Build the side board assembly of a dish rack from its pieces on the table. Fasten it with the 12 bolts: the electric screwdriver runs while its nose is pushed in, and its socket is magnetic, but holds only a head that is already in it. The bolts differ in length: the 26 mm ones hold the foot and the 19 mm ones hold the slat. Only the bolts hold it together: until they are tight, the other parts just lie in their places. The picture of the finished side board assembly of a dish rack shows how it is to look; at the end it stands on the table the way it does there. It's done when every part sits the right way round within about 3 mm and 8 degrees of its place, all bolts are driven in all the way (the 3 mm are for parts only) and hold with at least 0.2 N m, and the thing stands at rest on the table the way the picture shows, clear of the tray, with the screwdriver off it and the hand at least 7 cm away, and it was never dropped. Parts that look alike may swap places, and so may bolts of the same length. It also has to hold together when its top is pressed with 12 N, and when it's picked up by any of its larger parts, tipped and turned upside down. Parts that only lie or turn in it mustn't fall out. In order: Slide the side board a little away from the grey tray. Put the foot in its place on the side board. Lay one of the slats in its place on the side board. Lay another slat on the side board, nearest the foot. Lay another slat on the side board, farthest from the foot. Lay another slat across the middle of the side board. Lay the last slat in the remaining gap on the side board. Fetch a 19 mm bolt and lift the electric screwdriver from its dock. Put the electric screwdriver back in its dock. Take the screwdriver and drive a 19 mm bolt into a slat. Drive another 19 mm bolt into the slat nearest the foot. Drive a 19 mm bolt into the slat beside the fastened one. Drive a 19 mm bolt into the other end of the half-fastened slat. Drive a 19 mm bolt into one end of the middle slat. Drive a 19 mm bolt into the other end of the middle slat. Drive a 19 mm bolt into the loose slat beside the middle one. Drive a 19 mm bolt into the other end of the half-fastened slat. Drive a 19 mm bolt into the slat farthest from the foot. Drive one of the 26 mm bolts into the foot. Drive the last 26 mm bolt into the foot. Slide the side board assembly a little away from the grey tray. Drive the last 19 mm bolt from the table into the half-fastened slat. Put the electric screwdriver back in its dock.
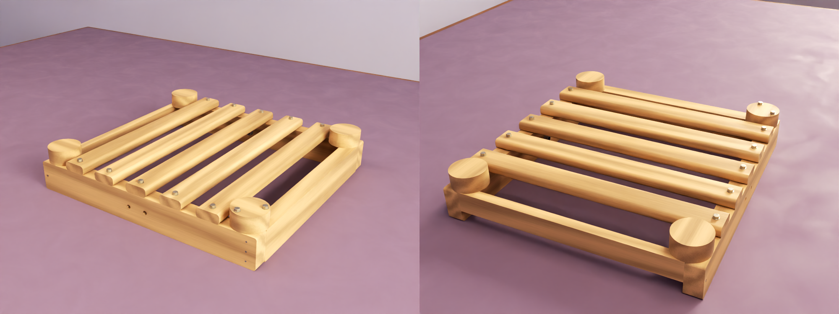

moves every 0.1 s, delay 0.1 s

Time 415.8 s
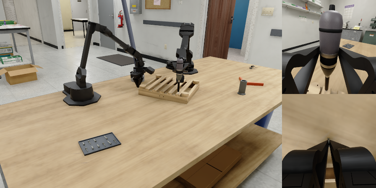C523 R496632593502600499546500589001 L552585531476498403403502524035

hold
hold
hold
hold
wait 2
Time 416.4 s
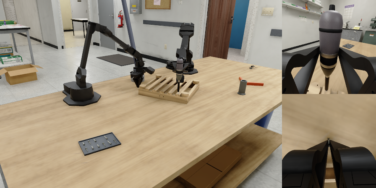C523 R496632593502600499546500589002 L552585531476498403403502524035

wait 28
L500487499
L500489499
L500491498
L500491498497500500500
hold
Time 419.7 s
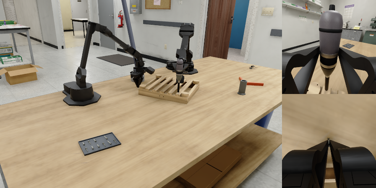C523 R496632593502600499546500589002 L552586531476498403403502524035

L500488499
hold
L500489499497500501500
L500490499
L500492499498500500500
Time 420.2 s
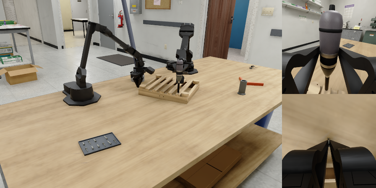C523 R496632593502600499546500589002 L552586531476498403403502524035

hold
hold
hold
hold
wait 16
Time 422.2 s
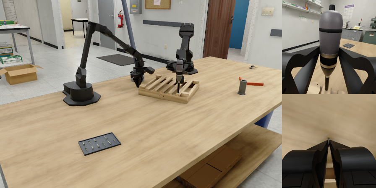C523 R496632593502600499546500589002 L552586531476498403403502524035

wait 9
R503494500501500499500 L501494499
R506481503502500496500 L501499499499500500500
R507471504503500495500 L501501499500500500500
R506464504 L501503499
R507462504503500495500 L501503500501499500500
R506467503 L501504500
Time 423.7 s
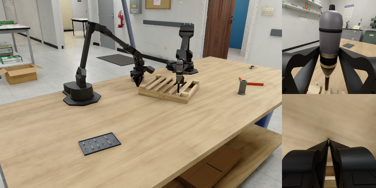C523 R496628593502600499546500589002 L552586531475498403403502525035

R505473503502500496500 L501504500
L500505500501500499500
L500506500
L500507500
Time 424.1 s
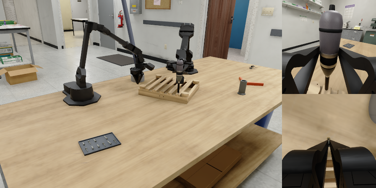C523 R496625593502600499546501589002 L552586531476498403403502524035

L500508500502500499500
L501508500
L501509500
hold
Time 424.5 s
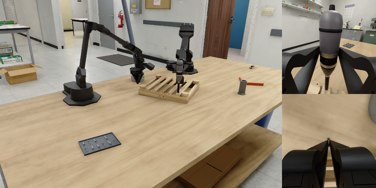C523 R496625593502600498546501589002 L552587531476499403403502524035

L501509500502500499500
L501510500
hold
L501510499
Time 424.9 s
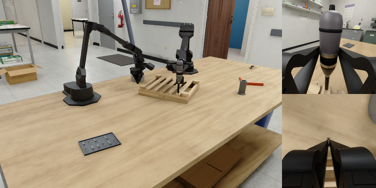C523 R496625593502600499546500589002 L552587531476499403403502524035

L501510499502500499500
hold
hold
hold
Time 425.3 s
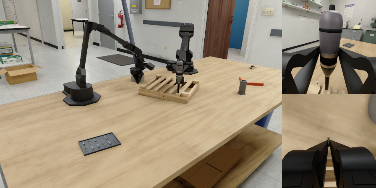C523 R496625593502600499546500589002 L552587531476499403403502524035

hold
hold
hold
L502509500
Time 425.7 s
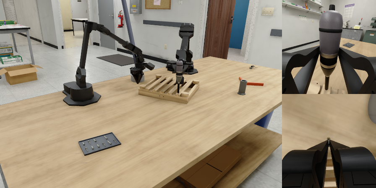C523 R496625593502600499546500589002 L552587531476499403403502524035

hold
hold
hold
L502509500
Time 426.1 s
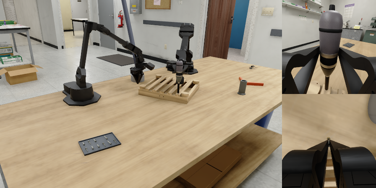C523 R496625593502600499546500589002 L552587531476499403403502524035

hold
L502510500
hold
hold
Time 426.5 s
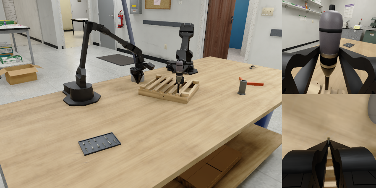C523 R496625593502600499546500589002 L552587531476499403403502524035

hold
hold
hold
hold
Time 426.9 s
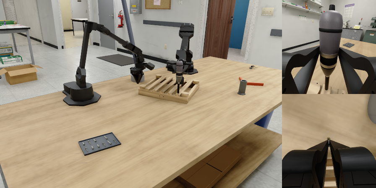C523 R496625593502600499546500589002 L552588531476499403403502524035

L501510500
hold
hold
L502510500
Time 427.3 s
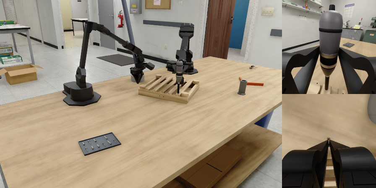C523 R496625593502600499546500589002 L552588530476499403403502524035

hold
hold
hold
hold
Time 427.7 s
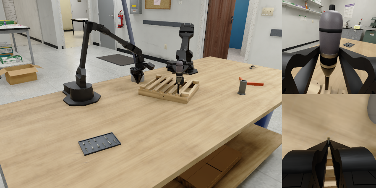C523 R496625593502600499546500589002 L552588530476499403403502524035

hold
hold
hold
hold
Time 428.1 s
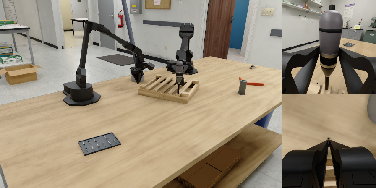C523 R496625593502600499546500589002 L552588530476499403403502524035

L502509500503500499500
hold
hold
L502509500
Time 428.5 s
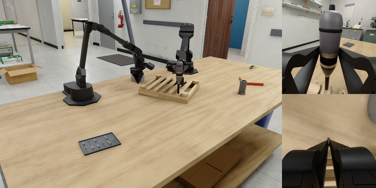C523 R496625593502600499546500589002 L552588530476499403403502524035

hold
L502510499
hold
hold
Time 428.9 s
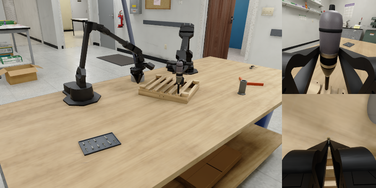C523 R496625593502600499546500589002 L552588530476499403403502524035

L501511499
hold
hold
L501510500
